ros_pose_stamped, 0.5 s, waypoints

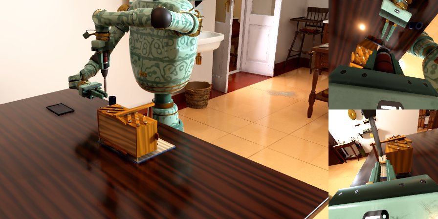R 445 48 170, -9 99 -12, 100 9 0, 16. L 444 67 323, 0 0 -100, -97 -26 0, 35. Base. Camera 1432 1478 757, -65 -67 -36, -72 70 1
right_pose: {position: {x: 0.4452, y: 0.0482, z: 0.1698}, orientation: {x: -0.503, y: -0.554, z: -0.448, w: 0.489}}
right_gripper: {position: 0.0158}
left_pose: {position: {x: 0.4439, y: 0.0668, z: 0.3229}, orientation: {x: -0.793, y: 0.610, z: 0.001, w: 0.001}}
left_gripper: {position: 0.0354}
base: {forward: 0.0000, left: 0.0000, turn_left: 0.000}

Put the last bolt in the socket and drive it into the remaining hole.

right_pose: {position: {x: 0.4471, y: -0.0184, z: 0.1487}, orientation: {x: -0.494, y: -0.665, z: -0.403, w: 0.389}}
left_pose: {position: {x: 0.4717, y: 0.1178, z: 0.3397}, orientation: {x: -0.793, y: 0.609, z: 0.001, w: -0.001}}
left_gripper: {position: 0.0254}
